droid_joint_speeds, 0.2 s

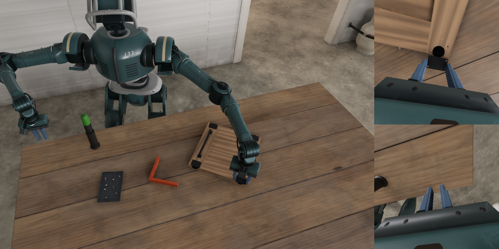R joints 85 73 -91 116 -94 85 22, 390 -330 862, 0 0 -100, 35 -94 -1, 18. L joints 73 55 -72 38 -99 85 144, 515 585 816, 0 0 -100, 30 95 0, 45. Torso joints 331. Base. Camera 1171 401 1847, -68 -5 -73, -8 100 0

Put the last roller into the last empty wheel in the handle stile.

[0.00, 0.00, 0.00, 0.00, 0.00, 0.00, 0.00, 0.84, -0.01, 0.01, 0.00, 0.03, 0.00, 0.00, 0.01, 0.69, 0.000, 0.000, 0.000, 0.00]
